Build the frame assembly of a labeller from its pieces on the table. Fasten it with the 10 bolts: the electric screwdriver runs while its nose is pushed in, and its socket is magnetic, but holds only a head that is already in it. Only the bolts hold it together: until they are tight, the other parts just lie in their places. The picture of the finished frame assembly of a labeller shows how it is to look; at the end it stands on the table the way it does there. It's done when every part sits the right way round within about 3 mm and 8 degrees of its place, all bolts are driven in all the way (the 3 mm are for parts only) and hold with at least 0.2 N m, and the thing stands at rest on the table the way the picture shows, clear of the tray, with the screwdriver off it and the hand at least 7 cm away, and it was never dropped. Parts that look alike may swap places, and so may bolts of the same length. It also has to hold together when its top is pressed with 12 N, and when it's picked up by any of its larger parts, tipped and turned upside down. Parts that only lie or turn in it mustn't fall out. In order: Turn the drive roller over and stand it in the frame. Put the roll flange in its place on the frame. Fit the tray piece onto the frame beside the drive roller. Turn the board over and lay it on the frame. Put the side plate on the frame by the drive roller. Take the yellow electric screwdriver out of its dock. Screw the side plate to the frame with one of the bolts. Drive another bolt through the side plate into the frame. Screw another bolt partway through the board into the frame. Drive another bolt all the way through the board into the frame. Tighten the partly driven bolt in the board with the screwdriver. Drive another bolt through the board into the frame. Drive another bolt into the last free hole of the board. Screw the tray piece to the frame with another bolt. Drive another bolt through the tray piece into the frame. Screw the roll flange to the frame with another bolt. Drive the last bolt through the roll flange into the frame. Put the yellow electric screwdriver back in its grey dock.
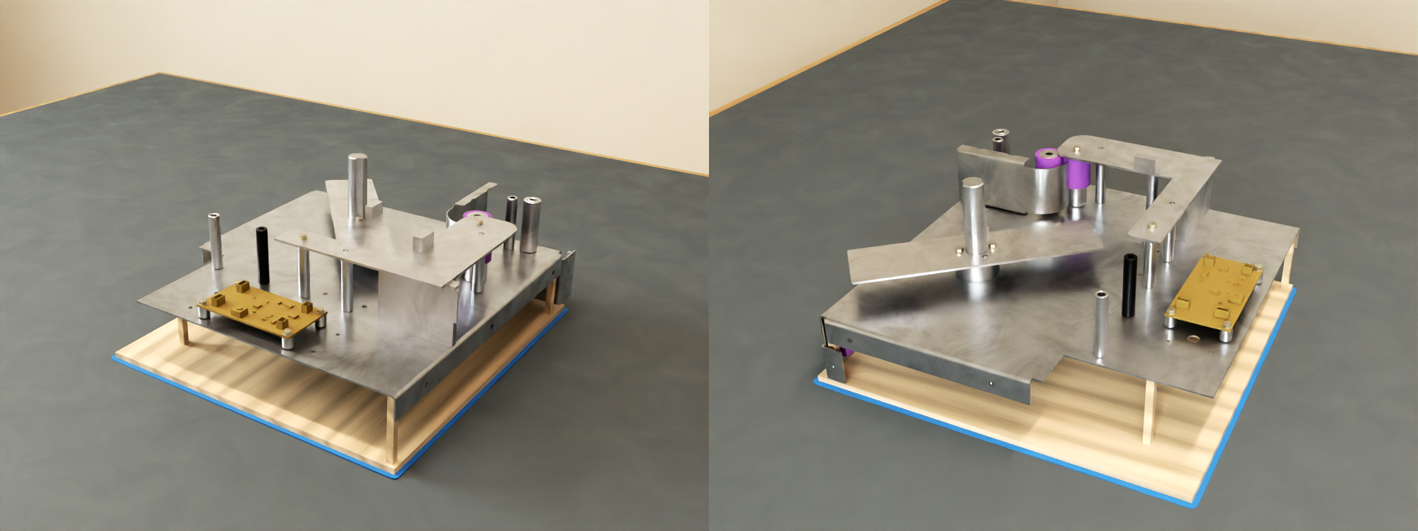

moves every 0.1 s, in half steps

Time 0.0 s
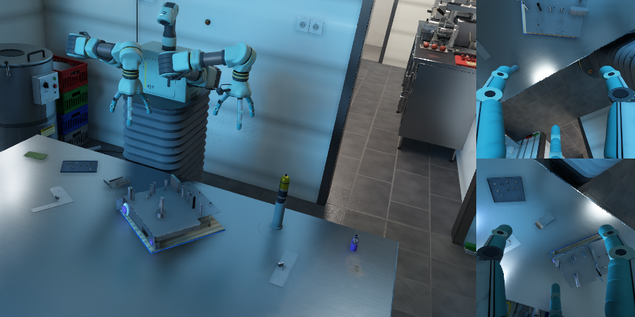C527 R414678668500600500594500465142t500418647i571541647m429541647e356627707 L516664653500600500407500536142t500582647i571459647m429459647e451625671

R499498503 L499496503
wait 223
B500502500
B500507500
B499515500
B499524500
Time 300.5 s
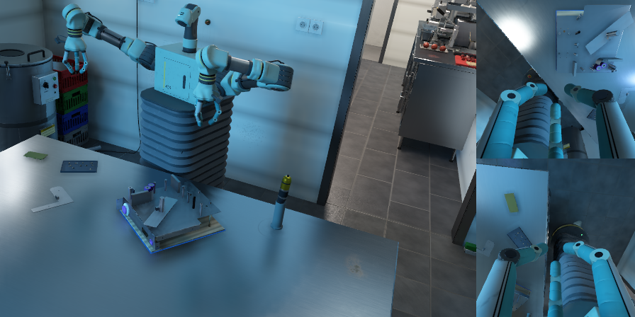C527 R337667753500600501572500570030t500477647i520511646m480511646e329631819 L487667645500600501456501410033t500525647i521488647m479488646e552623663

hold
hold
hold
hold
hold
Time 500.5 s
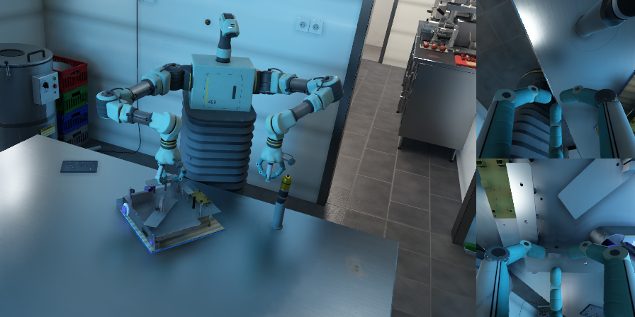C527 R458728632502600502400502493036t500474633i523513633m478513633e395669665 L555723648500600501482501402015t500516633i514492632m487492632e607636687

R501496502 L503490494500508500500t500511500i509495500m490494500
R501492502 L507480483500518500500t500517502i516491504m483490504
R501486502 L513460464502536499500t500518508i522488513m478487513
R499480503 L519442445502554499500t500519513i516491512m485491512
R499470503 L525426431504568498500i512493509m489494509
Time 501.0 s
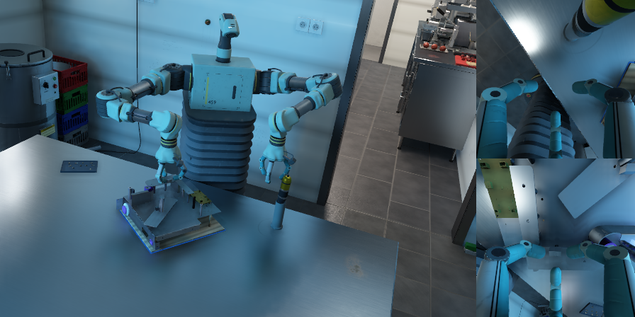C527 R458726632502600502400502493036t500474633i523513633m478513633e395668665 L558717641501600502461502408067t500540643i536479644m464479644e605634687

R499462503 L527420423504574500500
R502458504 L528418420504576500500
R502464504 L528418420505578502500
R501474502 L526420421503578501500t500501500
L524422424504576503500t500501500
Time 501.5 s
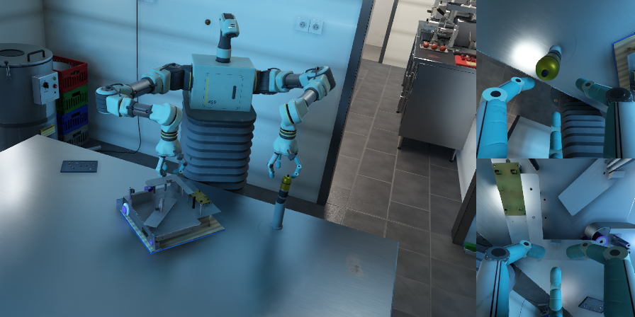C527 R458719632502600502400502493036t500474633i523513633m478513633e394664665 L563700623502600505418505442075t500545647i540477647m461477647e595627683

L519436438503564501500
L517450455503548501500
L512470476500530500500
hold
R502496504
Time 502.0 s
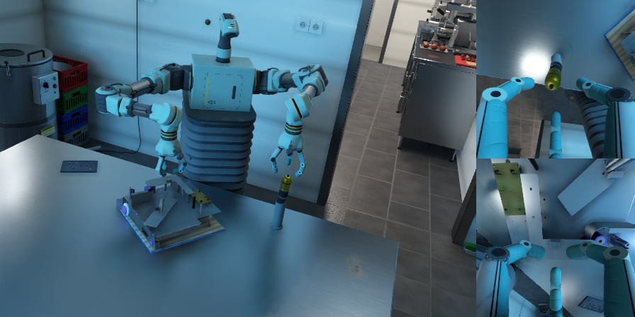C527 R458719632502600502400502493036t500474633i523513633m478513633e394663665 L566692615503600506406505467075t500545647i540477647m461477647e587626679

hold
L501498502500500500500
hold
hold
hold
hold
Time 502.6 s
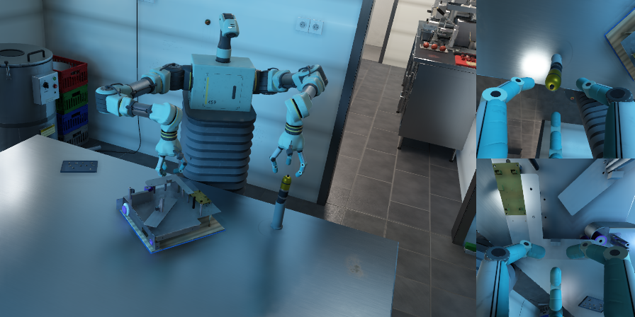C527 R458719632502600502400502493036t500474633i523513633m478513633e394663665 L566692615503600506406505467075t500545647i540477647m461477647e586626679

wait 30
L502504504
L504512503
L505526502
L505536502
L505552502
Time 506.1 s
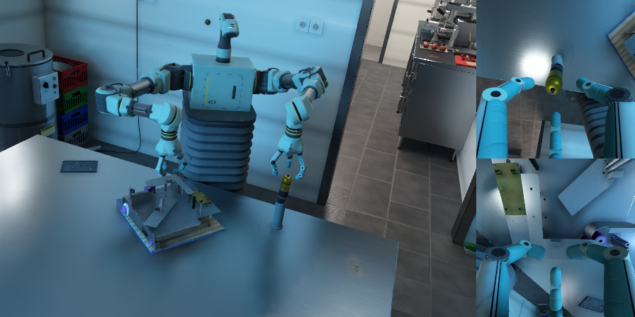C527 R458719632502600502400502493036t500474633i523513633m478513633e394663665 L567696615503600506406505467075t500545647i540477647m461477647e587628679

L504564503
L502574504
L500576504
L500570504
L500560504
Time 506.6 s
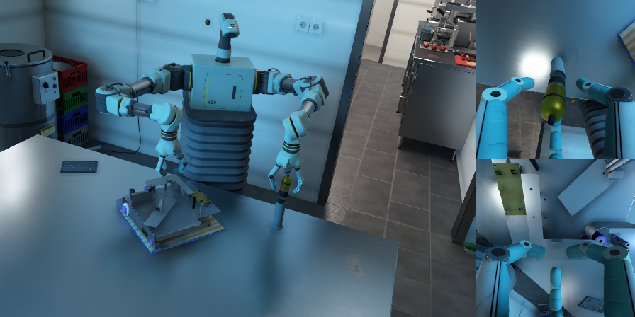C527 R458719632502600502400502493036t500474633i523513633m478513633e394663665 L567711615503600506406505467075t500545647i540477647m461477647e589636677

L500548504
L500534504
L502520504
hold
hold
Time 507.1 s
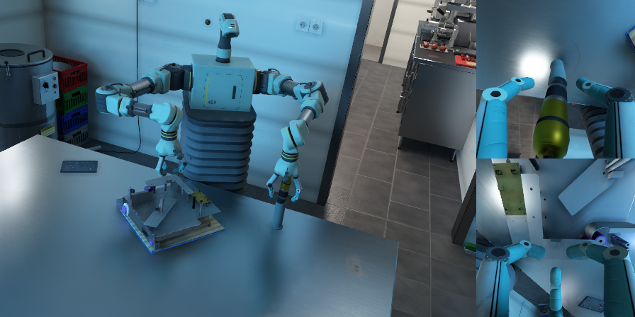C527 R458719632502600502400502493036t500474633i523513633m478513633e394663665 L567719615503600506406505467075t500545647i540477647m461477647e590641676

hold
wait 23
L500498504500500504500
L499502503501500511500
L499504503501498511500
L501506502502498508500
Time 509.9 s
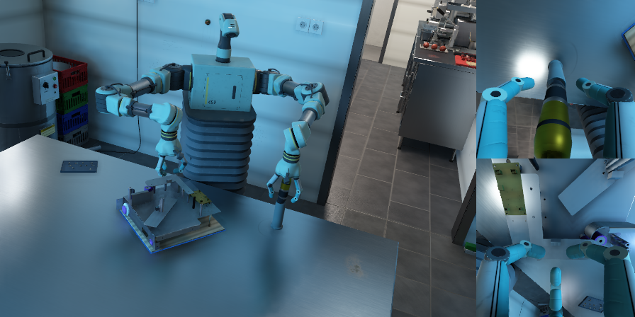C527 R458719632502600502400502493036t500474633i523513633m478513633e394663665 L567719615498600507406501467075t500545647i540477647m461477647e591642676

L499506503
L499506503
L499506503
L499506503
L500506504
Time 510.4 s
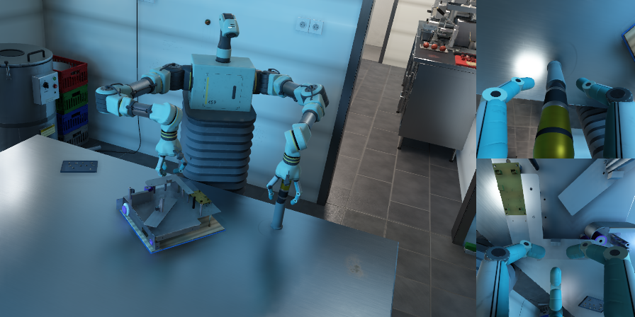C527 R458719632502600502400502493036t500474633i523513633m478513633e394663665 L566721615497600507406500467075t500545647i540477647m461477647e591643676

L500506504
L502506504
L502506504
L501508502
L499498503
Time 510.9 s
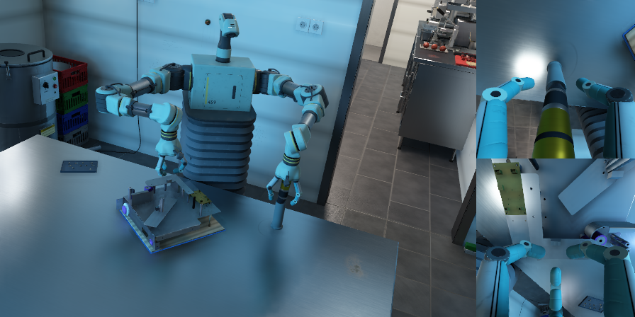C527 R458719632502600502400503493036t500474633i523513633m478513633e394663665 L566722615497600507406500466075t500545647i540477647m461477647e591644676

hold
hold
L502498504
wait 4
Lt500498500i499501500m502501500
Lt500492493i491505491m509505490
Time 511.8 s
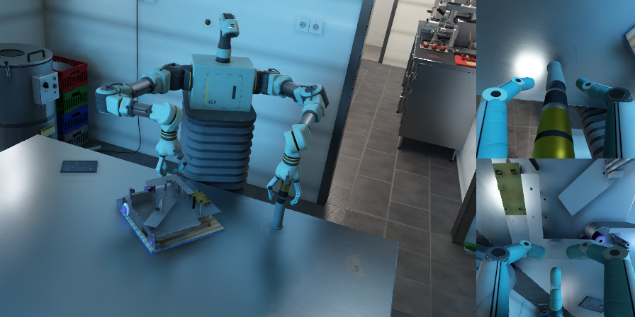C527 R458719632502600502400502493036t500474633i523513633m478513633e394663665 L566722615497600507406500467073t500544646i539477646m462478647e591644676

Lt500489489i490506488m511506487
Lt500490491i494504495m505503495
Lt500491497i491505497m508505498
Lt500486496i482510493m517510494
Lt500481491i473515484m527515484
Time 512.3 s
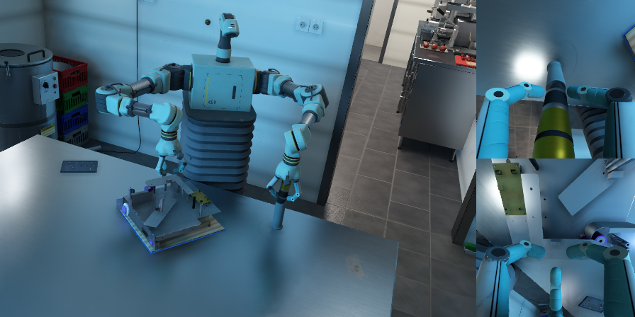C527 R458719632502600502400502493036t500474633i523513633m478513633e394663665 L566722615497600507406500467032t500525635i520488635m480488635e591644676

Lt500509502i506496500m493496500
Lt500511500i511494500m490494499
Lt500513500i512492499m489493498
Lt500503498i506496499m495497498
Lt500499499i501499500m499499500
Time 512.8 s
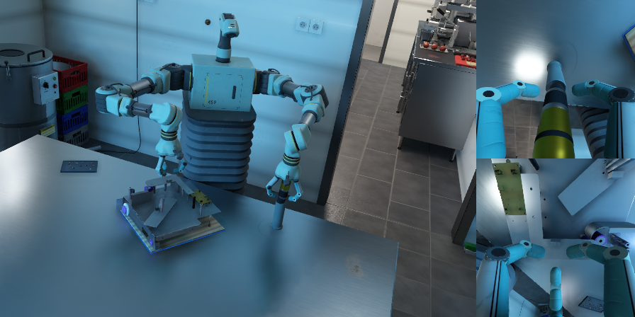C527 R458719632502600502400502493036t500474633i523513633m478513633e394663665 L566722615497600507406500467054t500535634i530482634m470483633e591644676

Lt500496498i497502499m503501499
Lt500493498i494504499m506503499
Lt500495499
hold
Li498501500
Lm501501500
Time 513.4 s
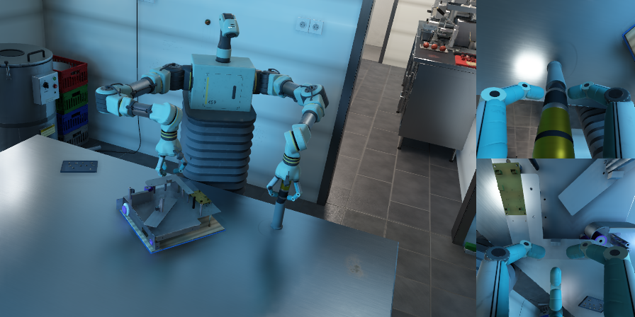C527 R458719632502600502400502493036t500474633i523513633m478513633e394663665 L566722615497600507406500467040t500528633i524486633m476486632e591644676

Lt500504501i499501500
Lt500499500i499500500
Lt500497500i498501500m501501501
Lt500493499i495502500m504502500
Li496503500
Lt500496500i496503500m505503500
Lt500500499i500500499m500500499
Lt500497498i493504496m507504496
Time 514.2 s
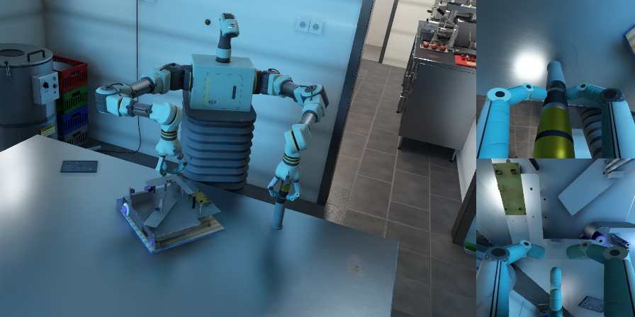C527 R458719632502600502400502493036t500474633i523513633m478513633e394663665 L567722615497600507406500467032t500524633i520488633m479488633e591644676

Lt500490493i484509488m516509488
Lt500484490i477513482m523513482
Lt500484490i477513482m523513482
hold
Lm522512483
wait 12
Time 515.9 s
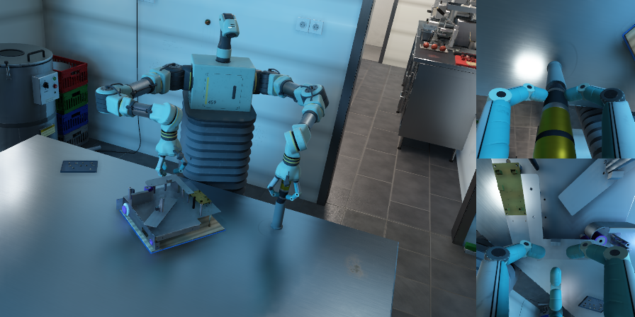C527 R458719632502600502400502493036t500474633i523513633m478513633e394663665 L566722615497600507406500466029t500523632i519489632m480489632e591644676

L500498504
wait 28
R497492506 L500496504
R489484510500502500500 L500492504t500484489
R478466518500506500500 L500484504
R463444528498508501500 L500472504
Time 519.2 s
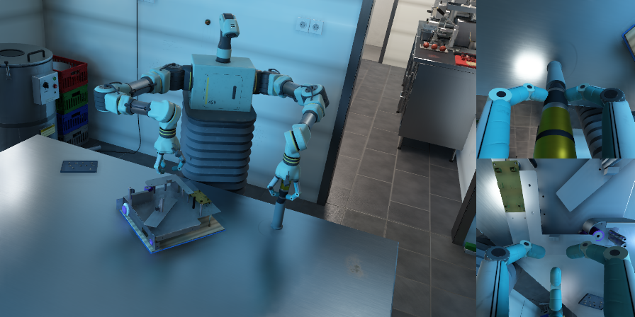C527 R456717633502600502400502494036t500474633i523513633m478513633e393662666 L566721615497600507406500467029t500523632i519490632m481489632e591644676

R448426539498510501500 L500458504
R436414545499512503500 L502444504
R432410547501514502500 L501430502
R432408547501514502500 L501416502i477512481
R432406547501514502500 L499408503m522512484
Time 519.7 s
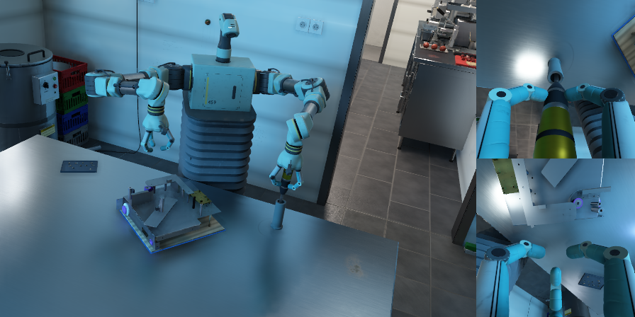C527 R443700641502600501400502503036t500474633i523513633m478513633e382653675 L567710615497600507406500467029t500523632i519489632m480489632e590637677

R431406550501514502500 L500402504
R431404550499514503500 L500400504
R430404552499514503500 L502402504
R434406550501514502500 L502414504
R436412547501514502500 L502434504
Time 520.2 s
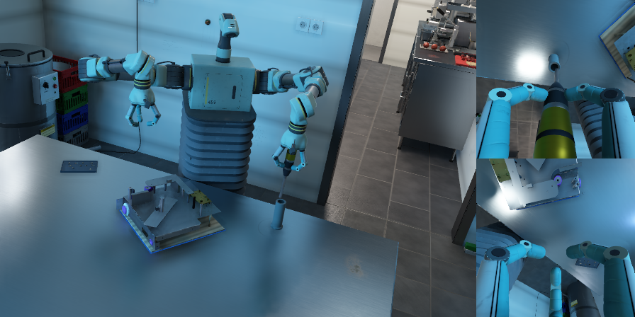C527 R427679652501600500401501514036t500474633i523513633m478513633e372644688 L566689615497600507406500467029t500523632i519489632m480489632e588627679

R446426540501512502500 L502458504
R461444529501510502500 L502478504
R478464518
R491480509
L502496504
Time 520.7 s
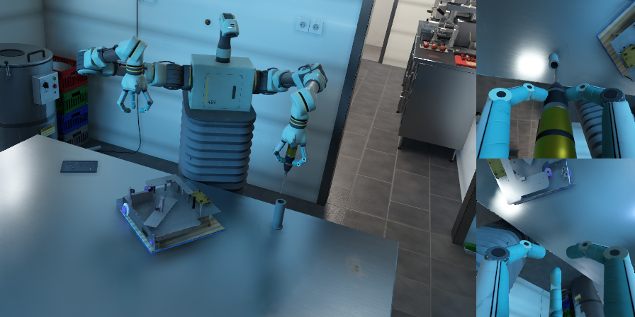C527 R420670656500600501402500519036t500474633i523513633m478513633e369639695 L566686615497600507406500467029t500523632i519489632m480489632e586624680

hold
hold
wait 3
R502498504
B497495493
Lm522511484 B491483479
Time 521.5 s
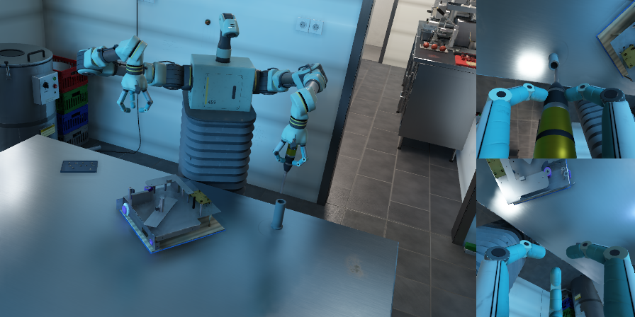C527 R420669657500600501402500520036t500474633i523513633m478513633e368639696 L566686614497600507406500467029t500523632i519489632m480489632e585624679

B484469461
B478458448
R478502509498500496500 B475454442
B476457445
B481466457
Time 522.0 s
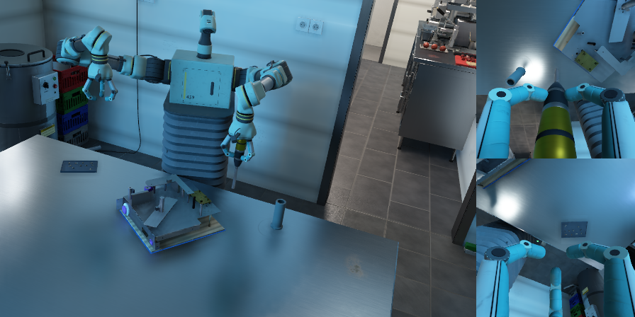C527 R379670682501600500407501537036t500474633i523513633m478513633e337640729 L515685614499600507401501484028t500523632i519489632m481489632e549624674

B489480475
B496490487
B497487483
R504498495 B493473468
L478488509499502498500 B489460453
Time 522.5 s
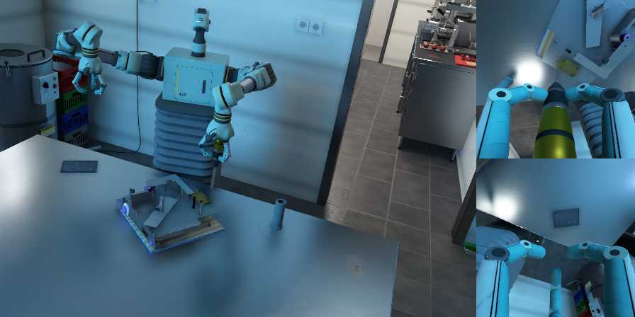C527 R368669692499600501410498544036t500474633i523513633m478513633e325639745 L498688613498600508400498492028t500523632i519489632m481489632e530625672

R466504520 L464478521 B486452445
B486451445
B488458454
B492472468
B496488485
